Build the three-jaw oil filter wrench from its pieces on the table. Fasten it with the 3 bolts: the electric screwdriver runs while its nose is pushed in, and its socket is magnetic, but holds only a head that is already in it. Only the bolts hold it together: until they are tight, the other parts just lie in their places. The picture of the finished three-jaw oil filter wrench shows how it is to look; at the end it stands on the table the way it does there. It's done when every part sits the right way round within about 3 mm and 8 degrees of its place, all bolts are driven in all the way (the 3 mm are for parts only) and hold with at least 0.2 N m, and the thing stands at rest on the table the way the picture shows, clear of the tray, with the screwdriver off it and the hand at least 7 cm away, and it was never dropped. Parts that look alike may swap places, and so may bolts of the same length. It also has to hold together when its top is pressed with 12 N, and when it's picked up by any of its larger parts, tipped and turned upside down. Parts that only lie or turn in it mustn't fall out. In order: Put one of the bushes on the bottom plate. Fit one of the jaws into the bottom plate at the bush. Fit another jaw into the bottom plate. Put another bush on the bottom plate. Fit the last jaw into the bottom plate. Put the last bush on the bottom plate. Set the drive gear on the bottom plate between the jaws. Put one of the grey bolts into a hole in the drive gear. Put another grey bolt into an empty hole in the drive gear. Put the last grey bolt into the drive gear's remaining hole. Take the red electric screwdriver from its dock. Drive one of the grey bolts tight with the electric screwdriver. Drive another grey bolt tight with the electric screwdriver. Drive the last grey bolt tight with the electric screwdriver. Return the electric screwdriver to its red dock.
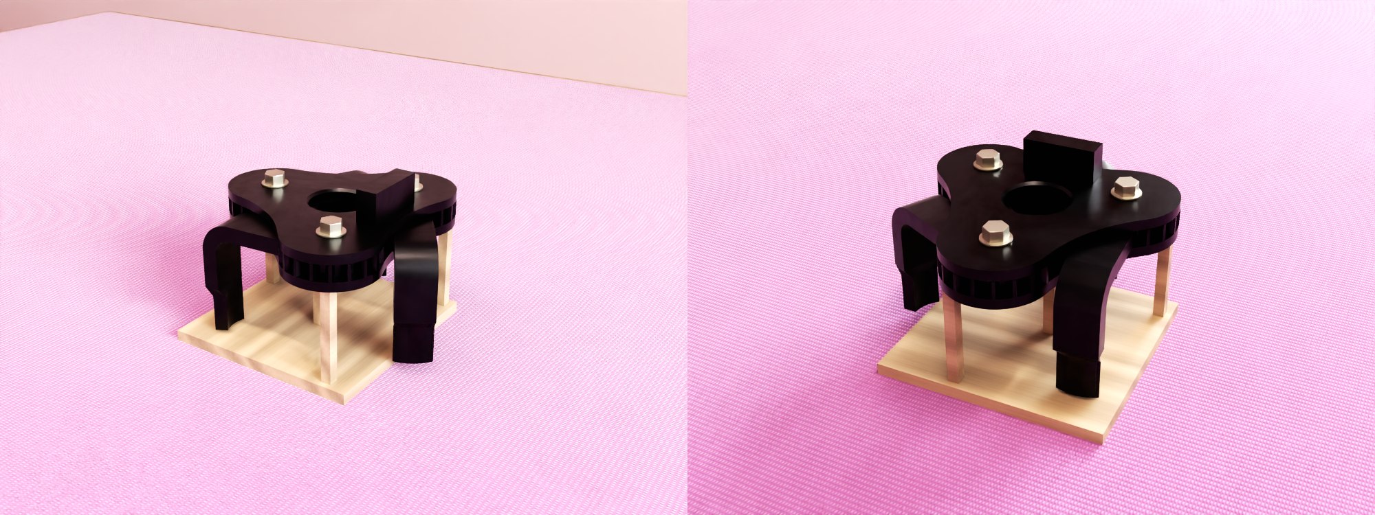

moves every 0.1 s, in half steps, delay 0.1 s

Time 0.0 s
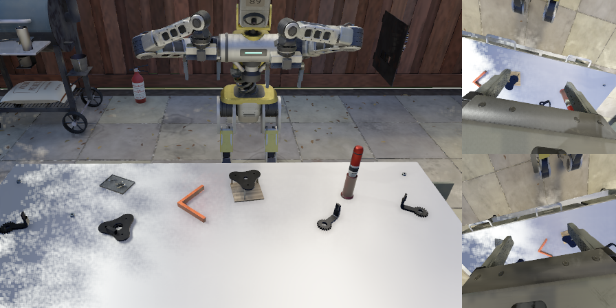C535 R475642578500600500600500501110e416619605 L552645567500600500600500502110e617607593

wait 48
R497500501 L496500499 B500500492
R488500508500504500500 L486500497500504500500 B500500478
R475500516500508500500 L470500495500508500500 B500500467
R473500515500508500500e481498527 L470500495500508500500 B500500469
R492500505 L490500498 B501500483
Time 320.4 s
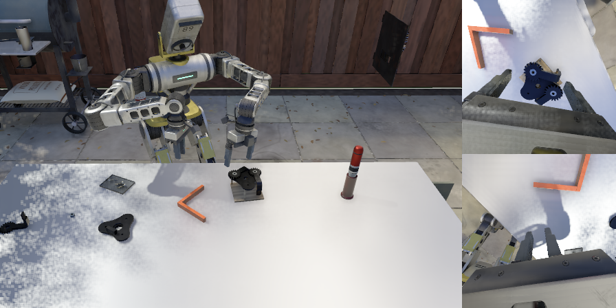C535 R454697528500600499463499407024e384659534 L509699524486598488573518566105e533655600

L500480500
hold
hold
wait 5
B500500502
R506500500 L506500502 B500500508
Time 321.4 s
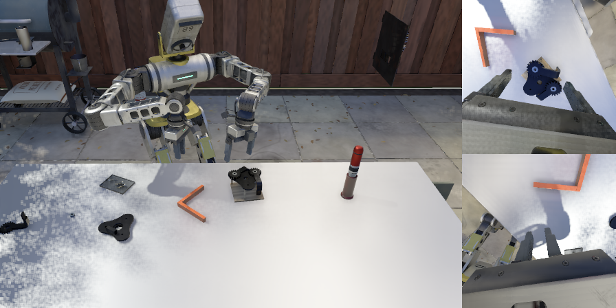C535 R455697528500600499464499407024e385659534 L509696524486598488573518566105e533654600

R514500501500496500500 L516500508499496502500 B500500516
R524500505500494500500 L527500515499494502500 B500500525
R530500505500494500500 L531500521500494500500 B500500535
R532500506500492500500 L530500522500492500500 B500500543
R531500508499492502500 L532500523502492501500 B500500550
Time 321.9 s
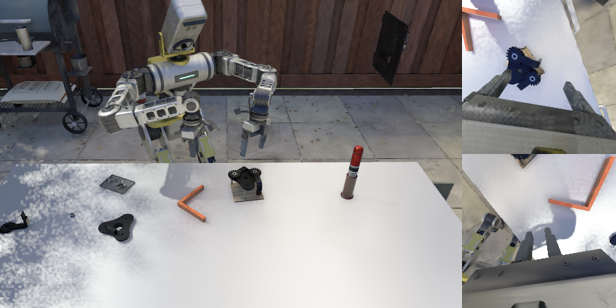C535 R474697532500600499479499402024e403658528 L528696537488598486561519577105e543654616

R528500511500492500500 L527500524502492501500 B500500557
R526500510500494500500 L524500522500494500500 B500500564
R524498511500494500500 L519500522500494500500 B500500569
R520498510500494500500 L515500521500494500500 B500500573
R515500510 L512500518500496500500 B500500576
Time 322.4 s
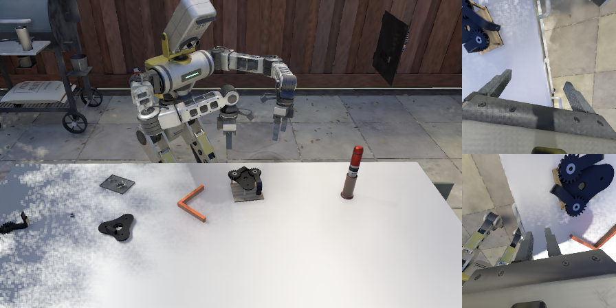C535 R507697548500600499510499401024e441658526 L557696570492598483534519592105e551655650

R512500509498496499500 L509500514500496500500 B500500579
R508500507 L506500511 B500500580
R504500506 L503498508 B500500580
B500500579
R500500500 L500500500 B500500577
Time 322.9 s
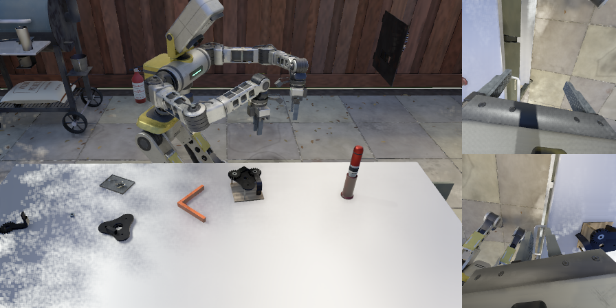C535 R535697576500600499541499409024e479658534 L575696613498598481503519598105e545655687

R497500497 L498500495 B500500574
R495500492502502501500 L497500490500502500500 B500500570
R494500489 L498500484 B500500565
R493500484501504498500 L499500480500504500500 B500500559
R492500482501506498500 L499500476500506500500 B500500552
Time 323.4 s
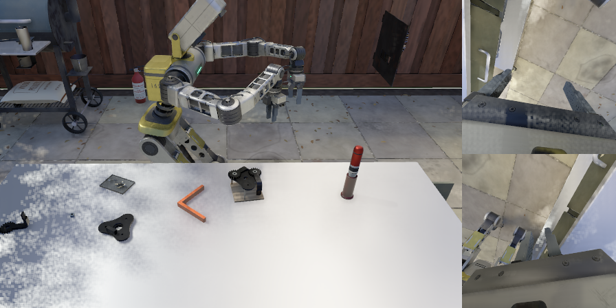C535 R549697600501600499562499422024e505658545 L579696646503598481479519596105e531655710

R491500479500506500500 L500500472502506501500 B500500544
R490500475500506500500 L502500468502506501500 B500500537
R489500472500506500500 L500500466500506500500 B500500528
R489500472500508500500 L500500466500506500500 B500500519
R490500470500508500500 L502500462500508500500 B500500510
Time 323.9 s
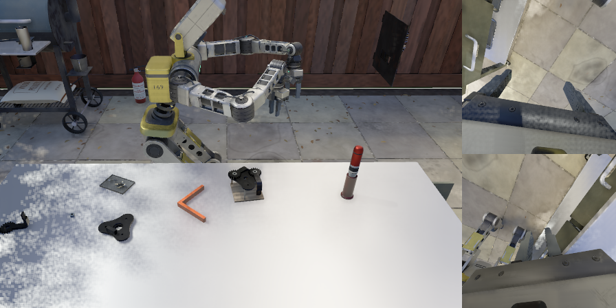C535 R552697608501600499567499426024e514659549 L579696656503598482472518594105e524654713

R491500469500508500500 L503500460501508498500 B496500503
R491500473500506500500 L500500466501506498500 B483500500
R490498481500504500500 L498498478500504500500 B467500500
R490496492 L495496490 B456500500
R497498497 L498496495 B453500500
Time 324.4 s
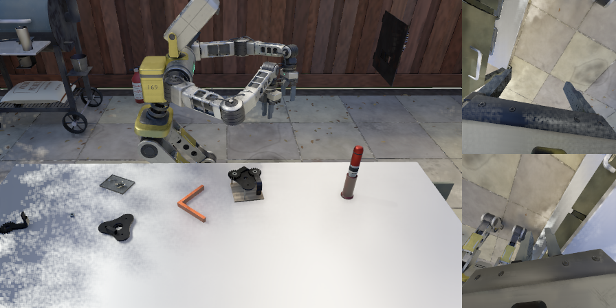C535 R537697603501600499564499423024e498659544 L567696649502598482477518596105e512654706

R501502498 B458500500
B471500500
L503502499500502500500 B488500500
R503502499499502502500 L505504498 B499500496
R499502491 L504504489500502500500 B503500488
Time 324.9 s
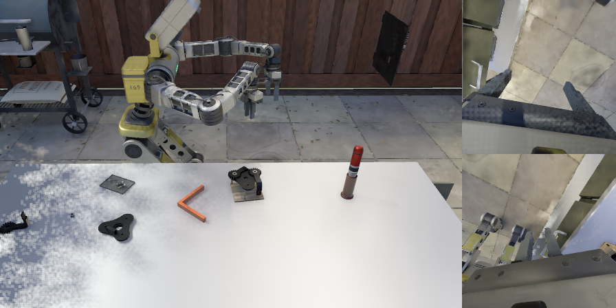C535 R524697602501600499563499422024e484659543 L554696647503598482478518596105e499654705

R492500482500504500500 L499500476500504500500 B502500478
R487498473500508500500 L497498464500508500500 B500500468
R486500469500508500500 L498500461500508500500 B499500460
R484500470500508500500 L496500462500508500500 B499500452
R484500475500508500500 L495500464500508500500 B500500445
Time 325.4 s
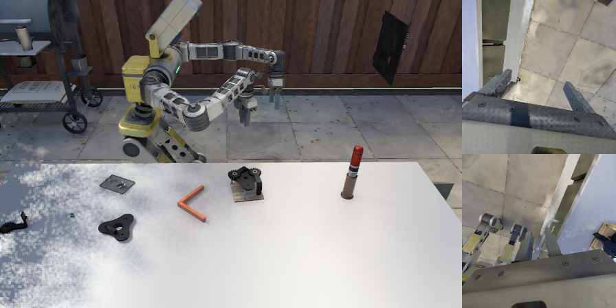C535 R514697581500600499547499412024e466659530 L552696620499598481497519598105e505653684

R485500477500506500500 L493500467501506498500 B500500439
R485500479500506500500 L492500471501506498500 B500500434
R485500483500506500500 L490500475500506500500 B500500429
R486500486500504500500 L492500477 B500500425
R487500489500504500500 L493500480498504499500 B500500422
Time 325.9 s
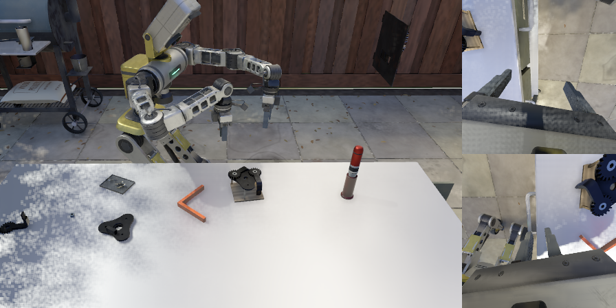C535 R489697553500600499517499402024e428659518 L537696578493598483527518594105e507652651

R488500491500504500500 L492498486 B500500420
R491500495 L493498491500502500500 B500500420
L496500494 B500500420
B500500422
R504500501 L503500503 B500500425
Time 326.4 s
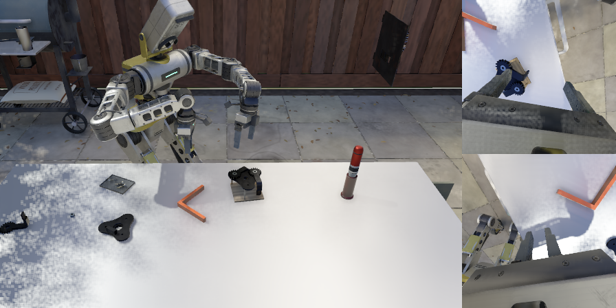C535 R455697534500600499485499401024e386659520 L509696542488598486556519581105e502652620

R507500503 L508500507 B500500428
R511500504500498500500 L512500509500498500500 B500500433
R514500503500496500500 L513500510500496500500 B500500439
R518498503500494500500 L518500514500494500500 B500500445
R522500504500494500500 L523500513500494500500 B500500452
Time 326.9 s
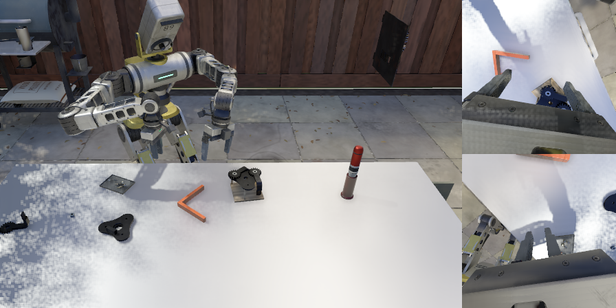C535 R430697527500600499464499407024e360659530 L484696524485598489573518566105e498652601

R525500503500494500500 L527500515500494500500 B500500460
R526500504500494500500 L528502515500494500500 B500500468
R529500503499494502500 L532502517500492500500 B500500477
R531500503500492500500 L534500518500492500500 B500500486
R533500504500492500500 L536498518499492502500
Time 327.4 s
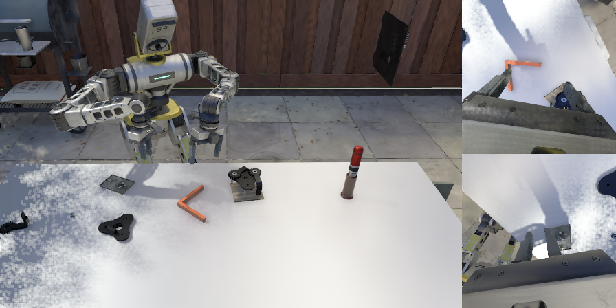C535 R424697527500600499459499409024e354659534 L478696521485598490576518563105e502653596

R531500503500492500500 L531500519499494502500
R525500503500494500500 L525500514500494500500
R514500501 L512500507
L503500503
R502500501 L503500503
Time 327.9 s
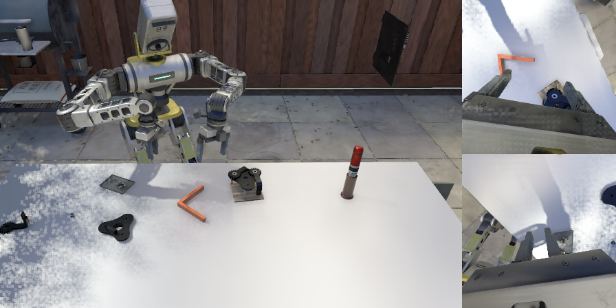C535 R429697527500600499463499407024e360659533 L484696524485598489573519566105e508654599

hold
R502500501500498500500
hold
hold
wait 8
R498500499500502500511
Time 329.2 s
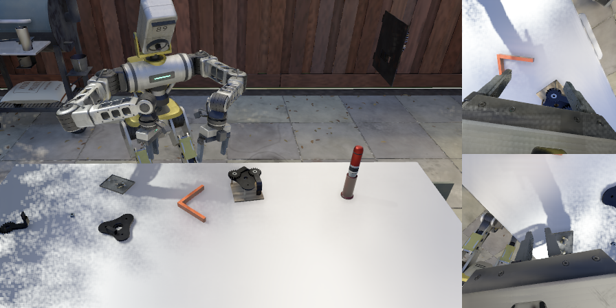C535 R430697527500600499464499407024e360659533 L484696524485598489573518566105e508654599

R490502494499508502500
R475502486499516504500e480486503
R452504475497532507500
R431504462496546509500e453486510
R417506453496554511500
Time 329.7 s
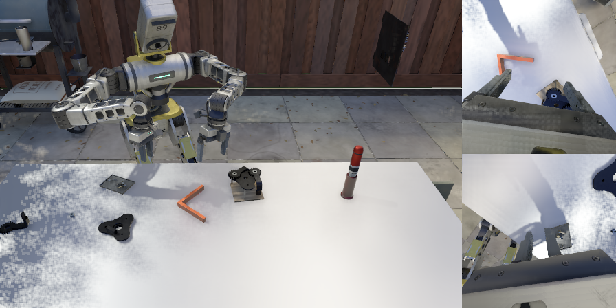C535 R419698522494600498443495418035e353657535 L484696524485598489573518566105e508653600

R411506448492560514500
R406508448490562513500
R406506448489562513500
R406506448486562514500
R407508447484560513500
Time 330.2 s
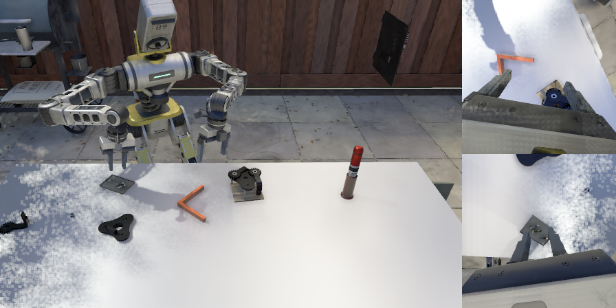C535 R394700508481598496409480465035e340657540 L484696524485598489573518566105e508653600

R409508447484560513500
R409506447482560512500
R408506449480558512500
R404506448479558511500
R404504448477558510500
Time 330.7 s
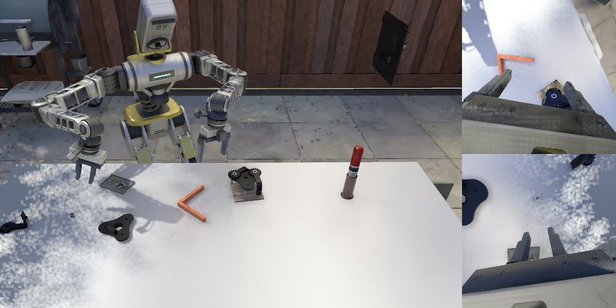C535 R368702493467594494408469524035e332657544 L484696524485598489573519566105e508653600

R406502448474556511500
R406502448472556511500
R407504447470556510500
R408504445470556510500
R410504445469554509500
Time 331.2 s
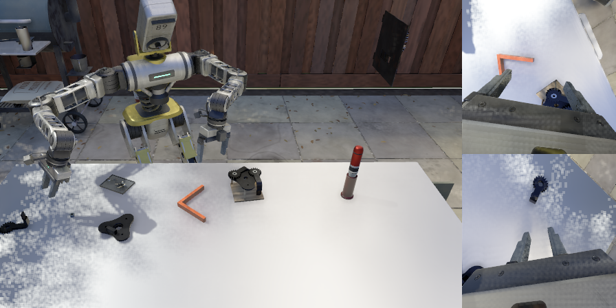C535 R342702479454589492438475575035e330658545 L484696524485598489573518566105e508653600

R409506447466552510500
R409510452466550510500
R422522459469544507500
R438530467474534505500
R465532480483518504500
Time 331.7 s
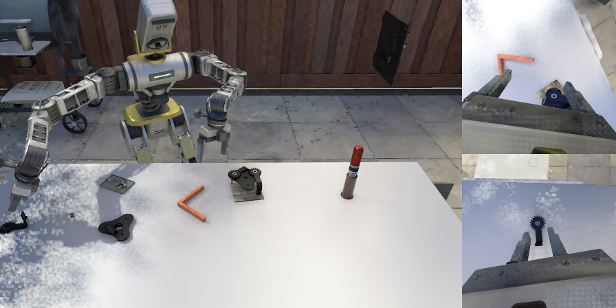C535 R319707467444582490479497598035e334661543 L484696524485598489573518566105e508653600

R488528491493506502500
hold
R503504499
hold
R503500499500500500500
